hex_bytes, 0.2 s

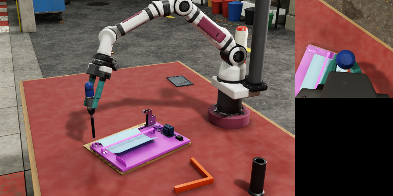R -205 514 1187, -27 89 -37, -79 2 61, 29. Camera 1456, -1 38 92, 100 2 0

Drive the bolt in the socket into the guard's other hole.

80C7E18497FE81A7B8FF3
